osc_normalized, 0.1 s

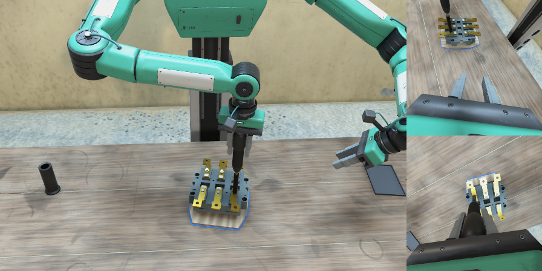R 535 37 246, -1 -1 -100, -26 -97 1, 35. L 545 315 210, -35 -60 -72, -87 49 1, 36. Camera 1298 -93 864, -80 4 -60, 5 100 0

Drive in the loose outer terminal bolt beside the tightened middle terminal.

[0.000, 0.000, 0.000, 0.000, 0.000, 0.000, 0.99, 0.000, 0.000, 0.000, 0.000, 0.000, 0.000, 0.35]
